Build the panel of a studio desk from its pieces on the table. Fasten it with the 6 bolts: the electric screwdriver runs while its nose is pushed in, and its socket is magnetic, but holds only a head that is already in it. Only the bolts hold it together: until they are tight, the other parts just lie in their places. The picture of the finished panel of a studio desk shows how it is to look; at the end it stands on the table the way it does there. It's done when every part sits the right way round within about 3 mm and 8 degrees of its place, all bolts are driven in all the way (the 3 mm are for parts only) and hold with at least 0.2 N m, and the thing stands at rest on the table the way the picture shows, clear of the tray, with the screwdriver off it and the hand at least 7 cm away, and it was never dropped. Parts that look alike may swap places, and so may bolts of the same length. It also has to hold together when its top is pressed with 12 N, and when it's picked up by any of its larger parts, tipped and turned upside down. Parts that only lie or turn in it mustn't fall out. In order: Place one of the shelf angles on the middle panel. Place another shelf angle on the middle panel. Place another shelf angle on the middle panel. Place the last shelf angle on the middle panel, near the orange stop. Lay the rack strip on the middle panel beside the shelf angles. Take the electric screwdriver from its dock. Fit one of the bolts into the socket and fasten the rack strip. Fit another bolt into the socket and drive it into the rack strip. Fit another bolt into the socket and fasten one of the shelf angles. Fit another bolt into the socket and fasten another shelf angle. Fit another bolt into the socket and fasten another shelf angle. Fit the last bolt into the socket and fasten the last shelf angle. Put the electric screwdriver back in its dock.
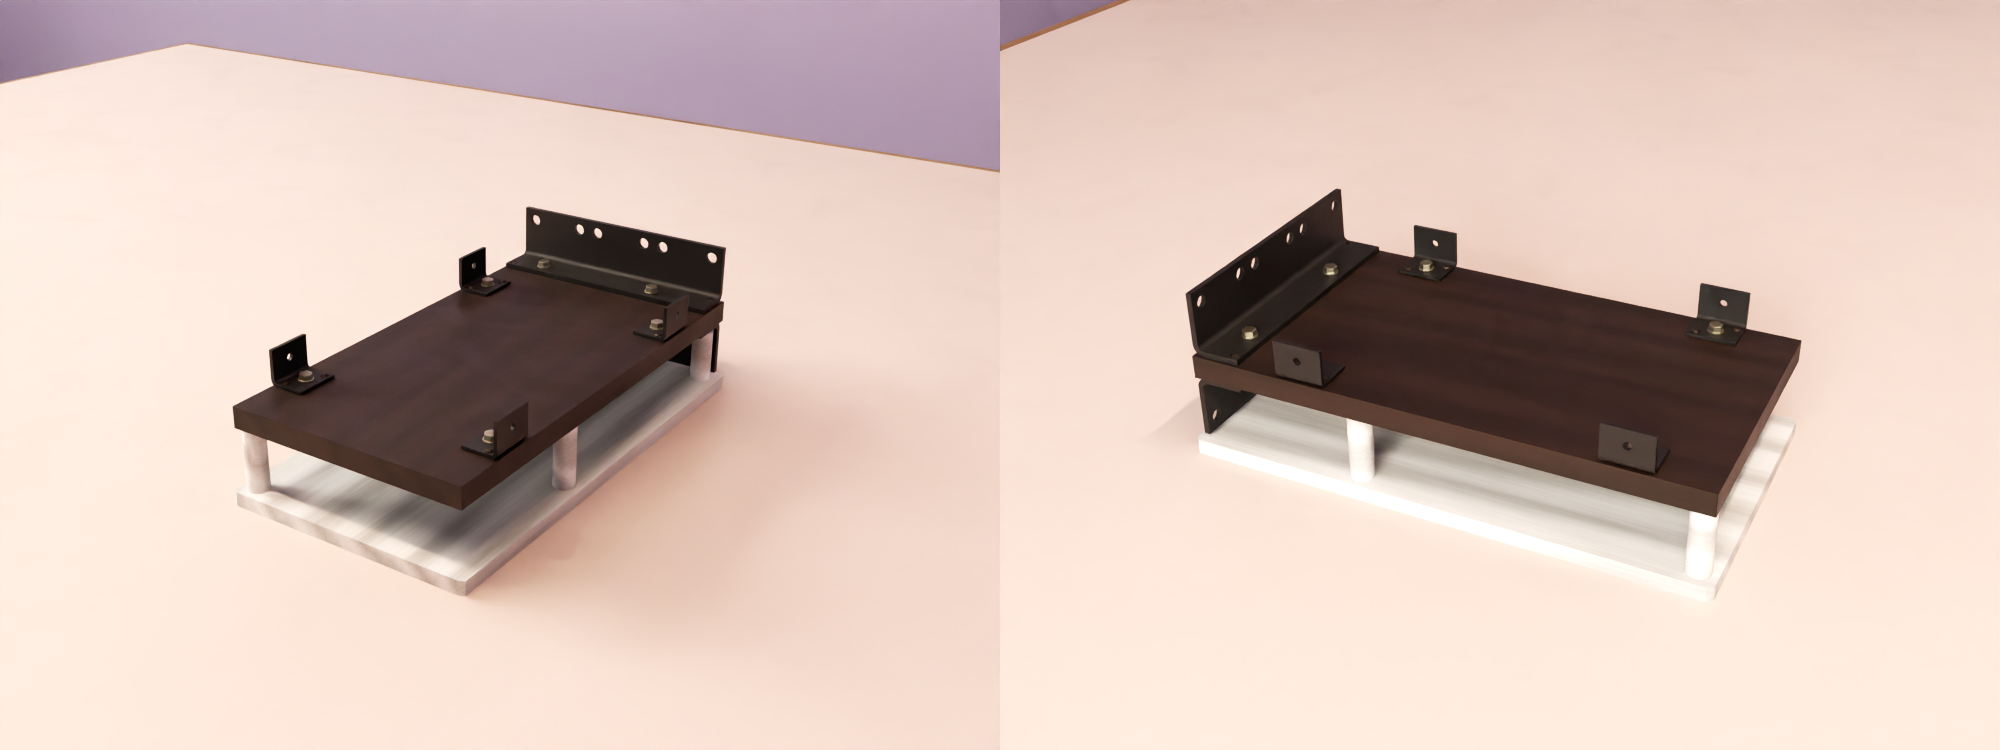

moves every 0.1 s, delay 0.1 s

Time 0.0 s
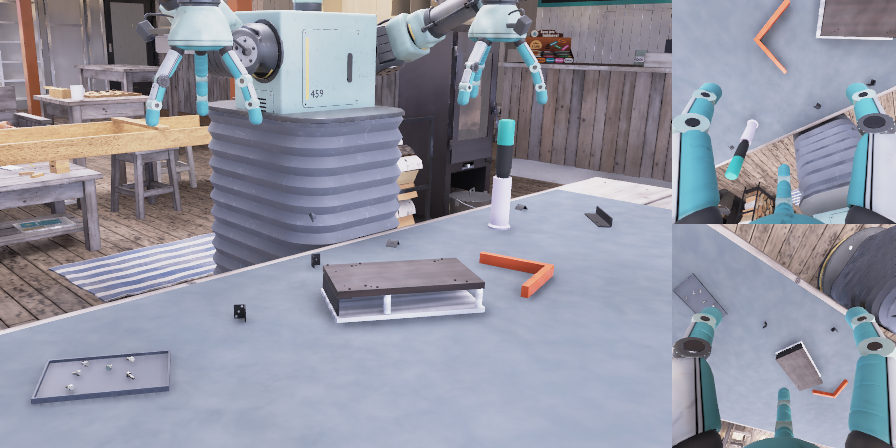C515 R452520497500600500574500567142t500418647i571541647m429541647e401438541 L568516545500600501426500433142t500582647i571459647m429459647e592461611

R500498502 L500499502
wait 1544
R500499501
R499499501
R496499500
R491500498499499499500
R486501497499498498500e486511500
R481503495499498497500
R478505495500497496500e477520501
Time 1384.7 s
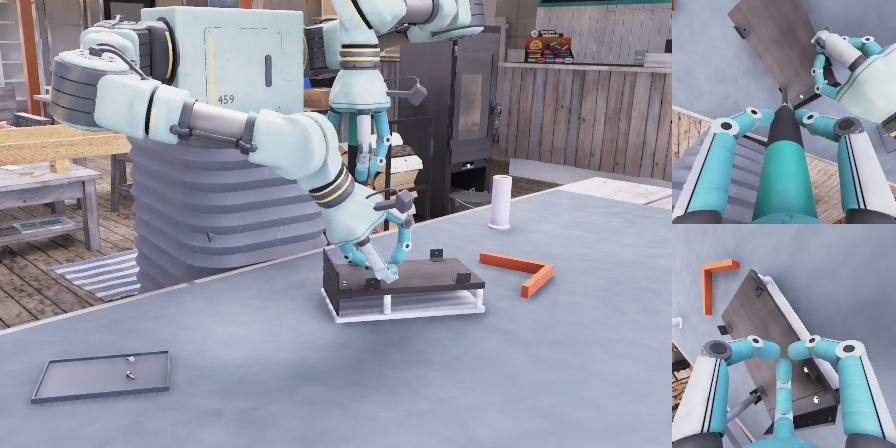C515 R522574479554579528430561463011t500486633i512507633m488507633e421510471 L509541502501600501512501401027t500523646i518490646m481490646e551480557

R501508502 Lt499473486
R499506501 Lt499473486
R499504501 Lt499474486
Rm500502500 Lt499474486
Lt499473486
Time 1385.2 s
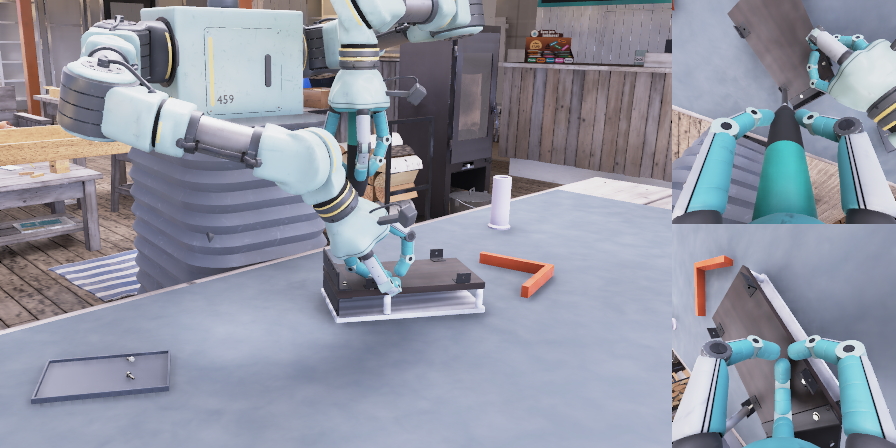C515 R522578480555579527430561463010t500486633i512507633m488504632e422513471 L509541502501600501512501401027t500523646i518490646m481490646e551480557

Rm499504501 Lt499473486
Rm499505502 Lt499473486
Lt499473486
Rm499506503 Lt499473486
Lt499474486
Rm500507503 Lt499474486
Lt499473486
R499503502m500507503 Lt499473486
Lt499473486
Rm500507502 Lt499473486i471519480
Lt499473486
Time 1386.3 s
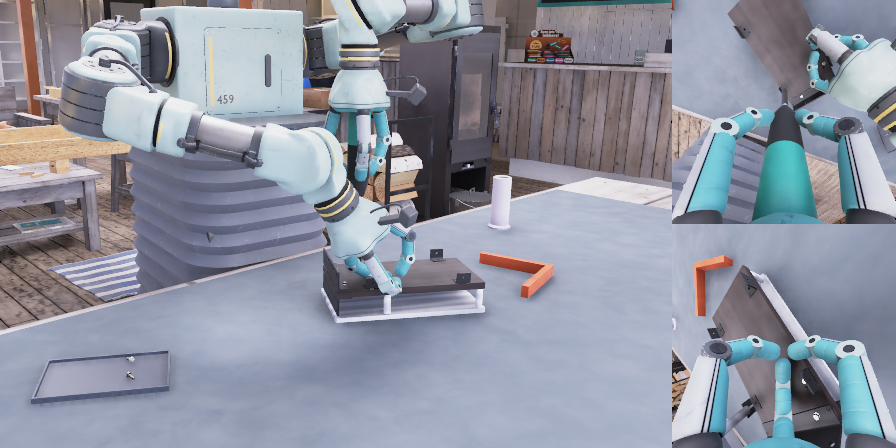C515 R523578480554579528430561463011t500486633i512507633m488505633e423513471 L509541502501600501512501401027t500523646i518490646m481490646e551480557

Rm499508502 Lt499474486
Lt499474486
Lt499473486
Lt499473486
Rm499508503 Lt499474486
Rm499509503 Lt499474486
Lt499473486
Lt499473486
Lt499473486
Lt499474486
Lt499474486
Rm499509502 Lt499473486
Lt499473486i471518480
Lt499473486
Lt499474486
Lt499474486
Lt499473486
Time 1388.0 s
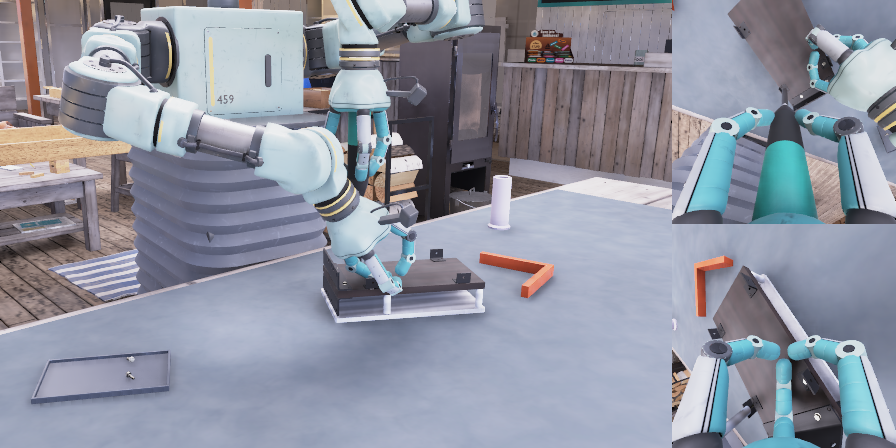C515 R523578480554579528430561464011t500486633i512507633m488507632e423513471 L509541502501600501512501401027t500523646i518490646m481490646e551480557

Lt499473486
Lt499473486
Lt499474486
Lt499474486
Rm499509503 Lt499473486
Lt499473486
Lt499473486
Lt499473486
Lt499473486m530519477
Lt499474486
Lt499473486
Lt499473486
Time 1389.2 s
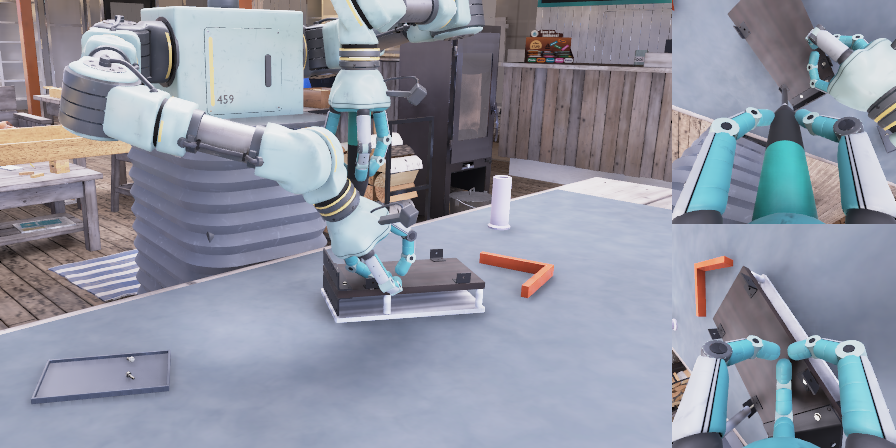C515 R523578480554579528430561464011t500486633i512507633m488507633e423513471 L509541502501600501512501401027t500523646i518490646m481490645e551480557

Lt499473486
Rm498509502 Lt499473486
Lt499473486
Lt499473486
Lt499473486
Lt499473486
Rm499509503 Lt499473486
Lt499473486
Lt499473486
Lt499473486
Lt499473486
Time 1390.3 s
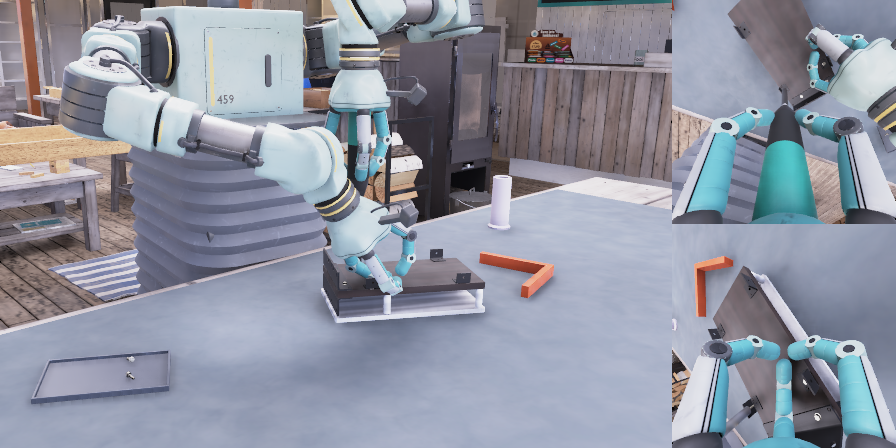C515 R523578480554579528430561464011t500486633i512507633m488507633e423513471 L509541502501600501512501401027t500523646i518490646m481490645e551480557

Lt499473486
Lt499473486
Lt499473486
Rm499509503 Lt499473486
Lt499473486
Lt499473486
Lt499473486
Lt499473486
Lt499473486
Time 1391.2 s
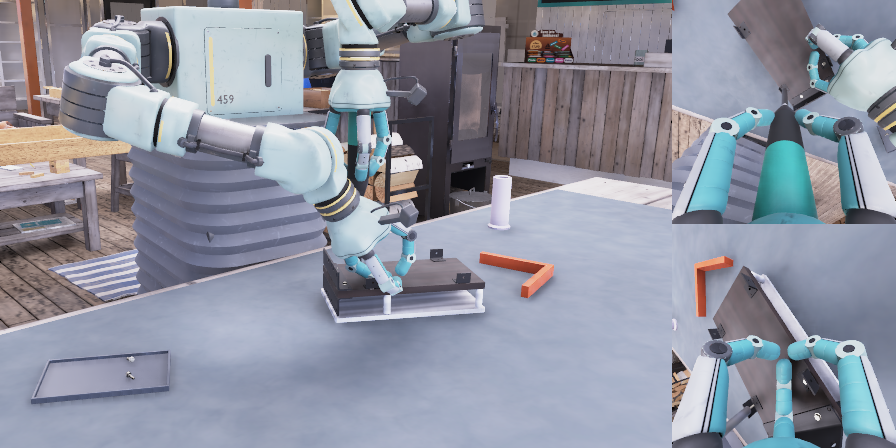C515 R523578480554579528430561464011t500486633i512507633m488507633e423513471 L509541502501600501512501401027t500523646i518490646m481490645e551480557

Lt499473486
Lt499473486
Lt499473486
Lt499473486
Lt499473486
Lt499473486
Lt499473485
Lt499473486
Lt499473486m530520477
Lt499473486
Lt499473486
Lt499473486
Lt499473486
Lt499473486
Lt499473486
Lt499473486
Lt499473486
Lt499473486
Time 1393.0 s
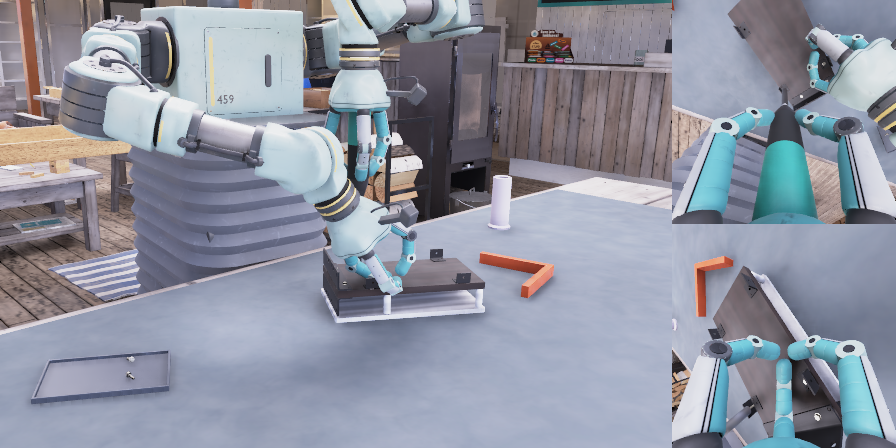C515 R523578480554579528430561464011t500486633i512507633m488507633e423513471 L509541502501600501512501401027t500523646i518490646m481490645e551480557

Lt499473486
Lt499473486
Lt499473486
Lt499473486
Lt499473486
Lt499473486
Lt499473486
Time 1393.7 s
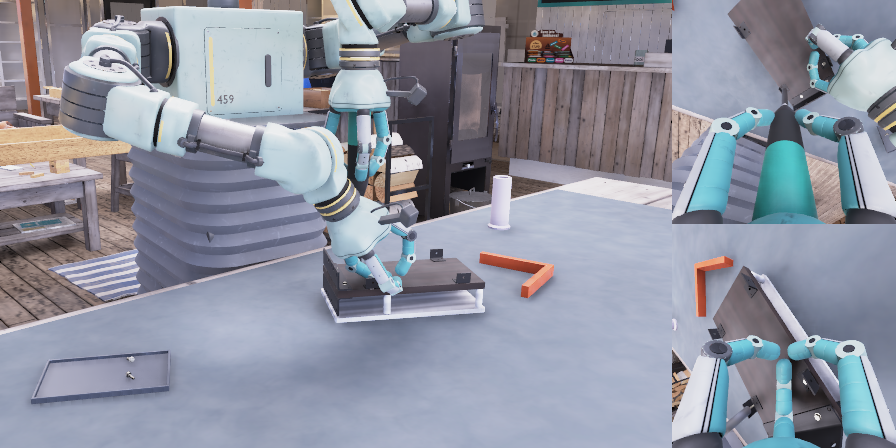C515 R523578480554579528430561464011t500486633i512507633m488507633e423513471 L509541502501600501512501401027t500523646i518490646m481490645e551480557

Lt499473486
Rm499508502 Lt499473486
Lt499473486i472518480
Lt499473486
Lt499473486
Lt499473486
Lt499473486
Lt499473486
Lt499473486
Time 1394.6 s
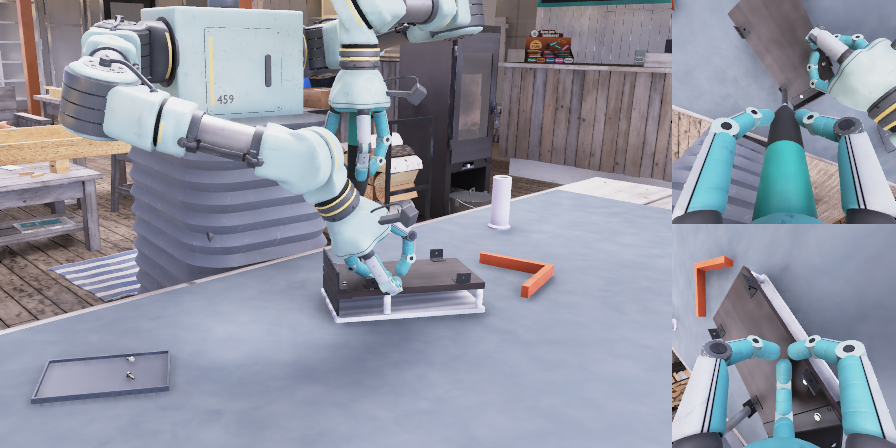C515 R523578480554579528430561464011t500486633i512507633m488507633e423513471 L509541502501600501512501401027t500523646i518490646m481490645e551480557

Lt499473486
Lt499473486
Lt499473486
Lt499473486
Lt499473485
Lt499473485
Rm499509503 Lt499473486
Lt499473486
Lt499473486
Lt499473486
Lt499473485
Lt499473485
Lt499473486
Lt499473486
Lt499473486
Lt499473485
Lt499473485
Rm499508502 Lt499473486
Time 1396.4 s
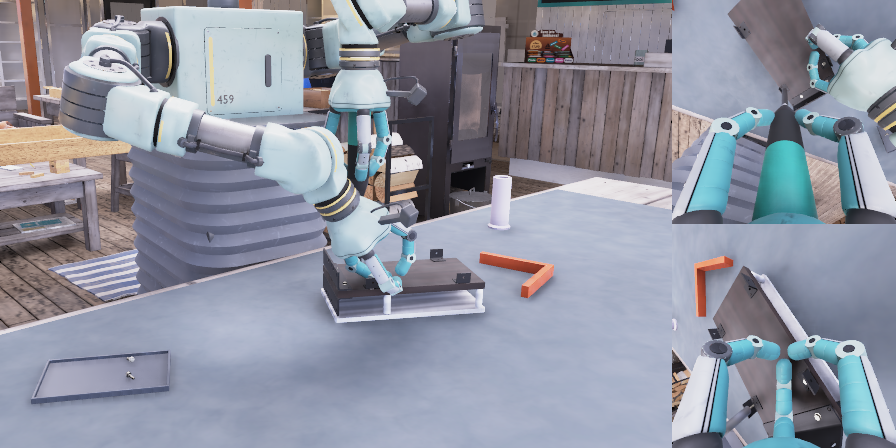C515 R523578480554579528430561464011t500486633i512507633m488507633e423513471 L509541502501600501512501401027t500523646i518490646m481490645e551480557

Lt499473486
Lt499473486
Lt499473485
Lt499473485
Lt499473485
Lt499473486
Lt499473486
Lt499473486
Lt499473485
Lt499473485
Lt499473485
Lt499473486
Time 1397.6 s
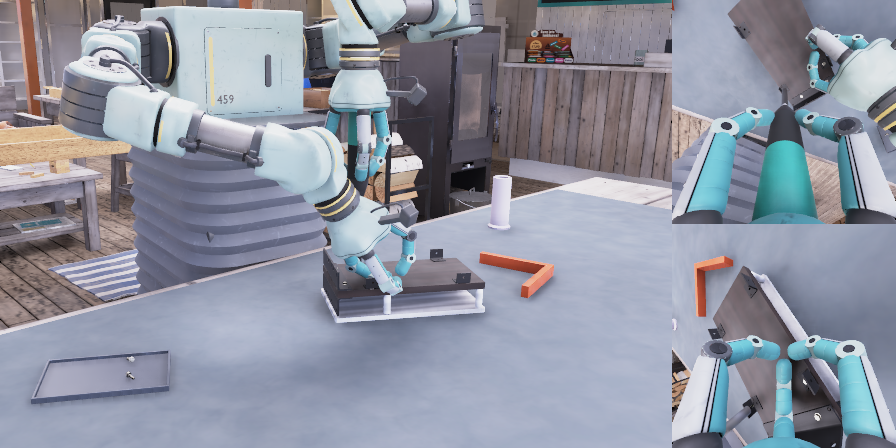C515 R523578480554579528430561464011t500486633i512507633m488507633e423513471 L509541502501600501512501401027t500523646i518490646m481490645e551480557

Lt499473486
Lt499473486
Lt499473485
Lt499473485
Lt499473485
Rm499509503 Lt499473486
Lt499473486
Lt499473485
Lt499473485
Lt499473485
Lt499473486
Lt499473486
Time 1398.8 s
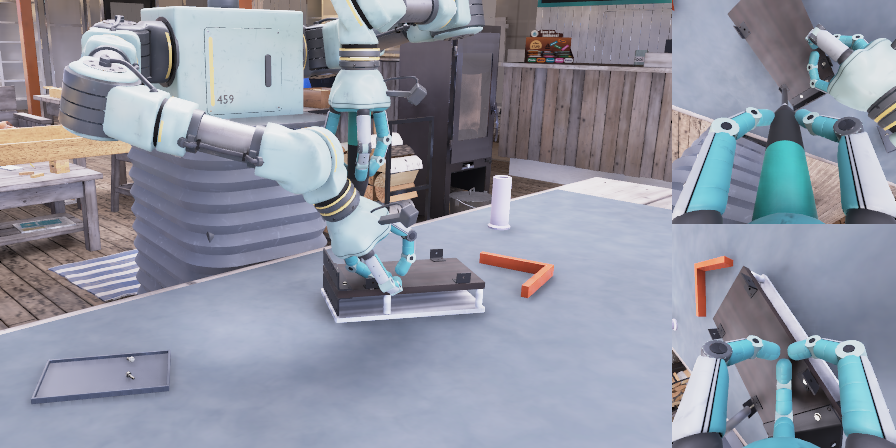C515 R523578480554579528430561464011t500486633i512507633m488507633e423513471 L509541502501600501512501401027t500523646i518490646m481490645e551480557

Lt499473486
Lt499473485
Lt499473485
Rm499508502 Lt499473486
Lt499473486
Lt499473486
Lt499473486
Lt499473486
Lt499473486
Lt499473486
Lt499473486
Lt499473486
Lt499473486
Lt499473486
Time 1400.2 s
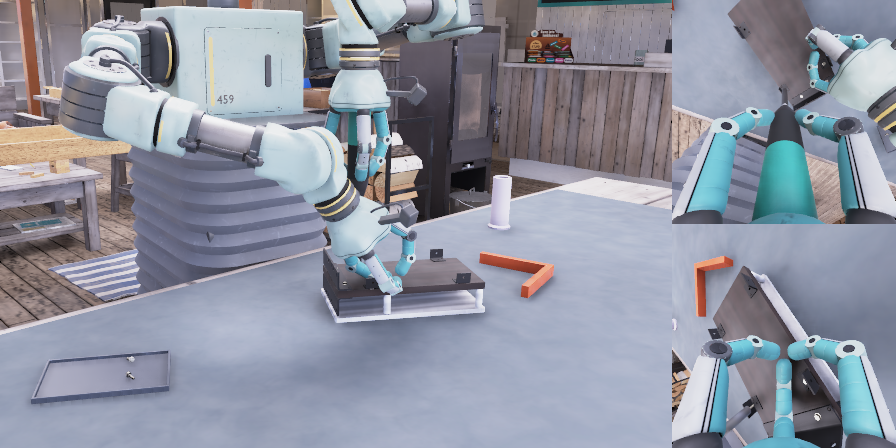C515 R523578480554579528430561464011t500486633i512507633m488507633e423513471 L509541502501600501512501401027t500523646i518490646m481490645e551480557

Lt499473486
Lt499473486
Lt499473486
Lt499473486
Lt499473486
Lt499473486
Lt499473486
Lt499473486
Lt499473486
Lt499473486
Lt499473486i472517481
Lt499473486
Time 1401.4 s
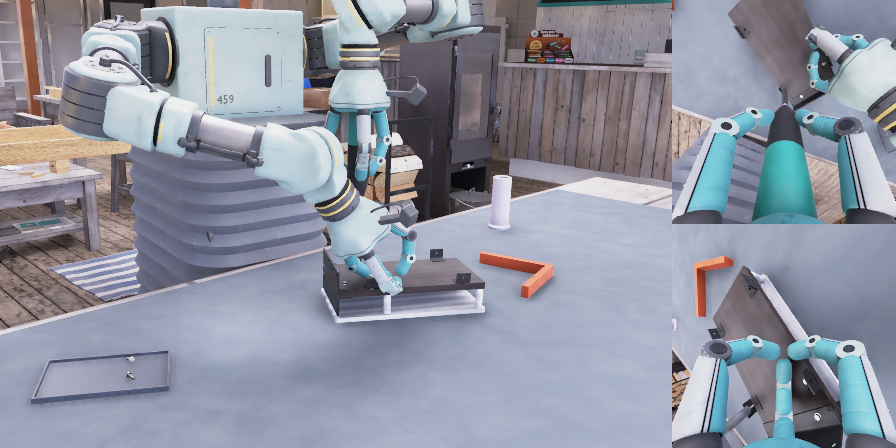C515 R523578480554579528430561464011t500486633i512507633m488507633e423513471 L509541502501600501512501401027t500523646i518490646m481490645e551480557

Lt499473486
Lt499473485
Lt499473485
Rm499509503 Lt499473486
Lt499473486
Lt499473486
Lt499473485
Lt499473485
Lt499473486
Lt499473486i472518481
Lt499473486
Rm499509502 Lt499473486m531520477
Lt499473486
Lt499473486
Lt499473486
Lt499473486
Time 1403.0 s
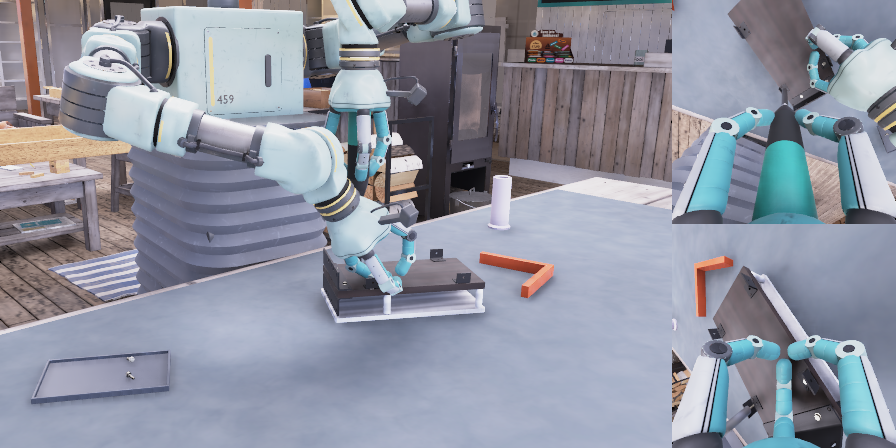C515 R523578480554579528430561464011t500486633i512507633m488507633e423513471 L509541502501600501512501401027t500523646i518490646m481490645e551480557

Lt499473486
Lt499473486
Lt499473486
Lt499473486
Rm498508502 Lt499473486
Lt499473486
Lt499473486
Lt499473486
Lt499473486
Lt499473486
Lt499473486
Lt499473486
Rm499509503 Lt499473486
Lt499473486
Lt499473486i472517481
Lt499473486
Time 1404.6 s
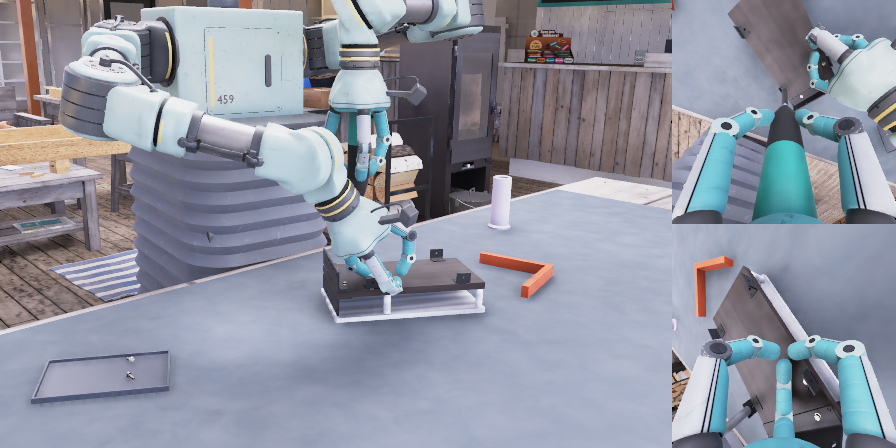C515 R523578480554579528430561464011t500486633i512507633m488507632e423513471 L509541502501600501512501401027t500523646i518490646m481490645e551480557

Lt499473485
Lt499473485
Lt499473485
Lt499473486
Lt499473486
Rm499508503 Lt499473486
Lt499473485
Lt499473485
Lt499473485
Lt499473486
Lt499473486
Lt499473485
Lt499473485
Lt499473485
Lt499473486
Rm498508503 Lt499473486
Lt499473485
Lt499473485
Lt499473485
Lt499473486
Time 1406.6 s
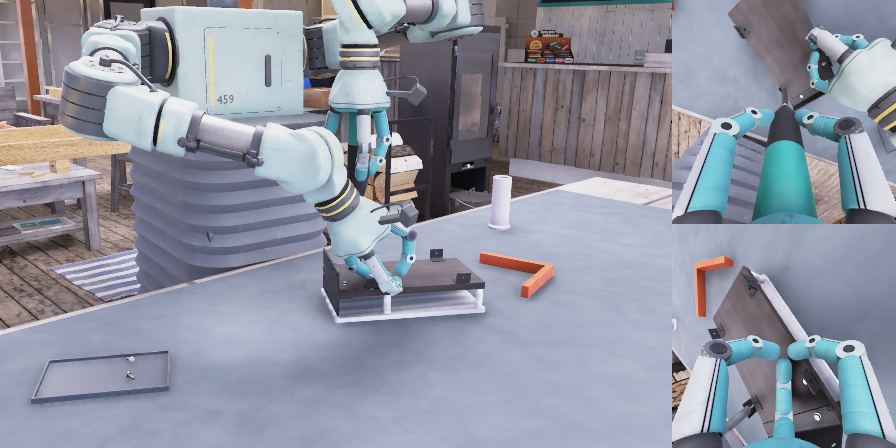C515 R523578480554579528430561464011t500486633i512507633m488507633e423513471 L509541502501600501512501401027t500522646i518490646m481490645e551480557

Lt499473486
Lt499473485
Lt499473485
Lt499473485
Lt499473486
Lt499473486
Lt499473485
Rm499508502 Lt499473485
Lt499473485
Lt499473486
Lt499473486
Lt499473485
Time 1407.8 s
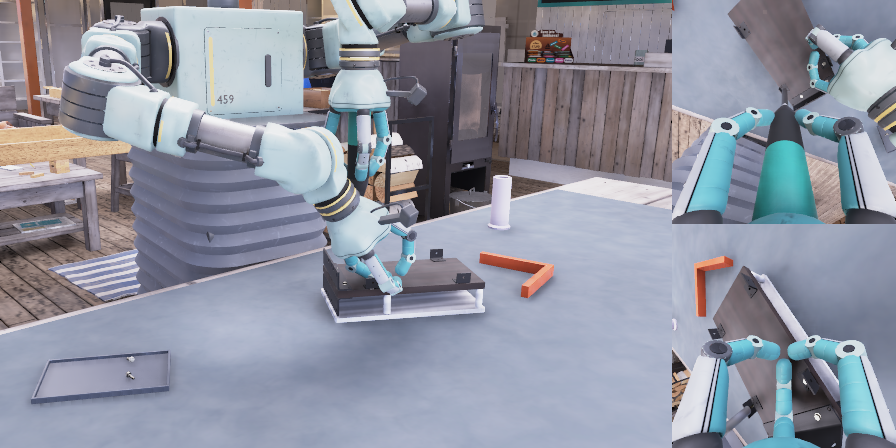C515 R523578480554579528430561464011t500486633i512507633m488507633e423513471 L509541502501600501512501401027t500522646i518490646m481490645e551480557

Lt499473485
Lt499473485
Lt499473486
Lt499473486
Lt499473485
Lt499473485
Lt499473485
Rm498509502 Lt499473486
Lt499473486
Lt499473485
Lt499473485
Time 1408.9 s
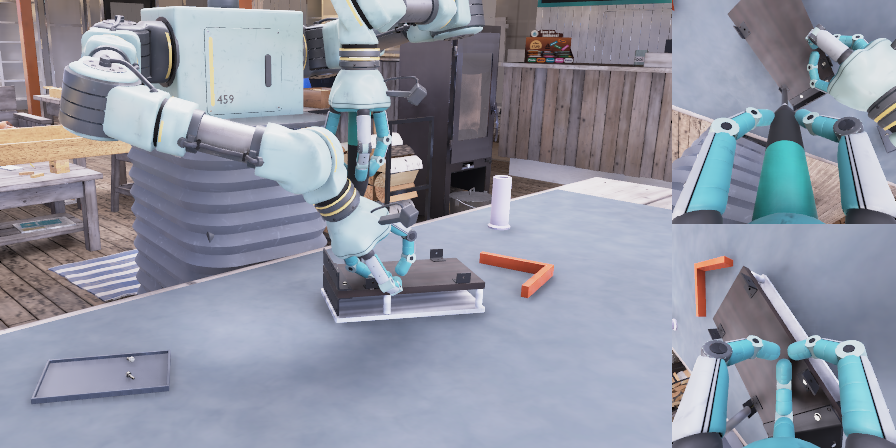C515 R523578480554579528430561464011t500486633i512507633m488507632e423513471 L509541502501600501512501401027t500522646i518490646m481490645e551480557

Lt499473485
Lt499473486
Rm498508503 Lt499473486
Lt499473485
Lt499473485
Lt499473485
Lt499473485
Lt499473486
Rm499508504 Lt499473486
Lt499473485
Lt499473485
Lt499473485
Lt499473485
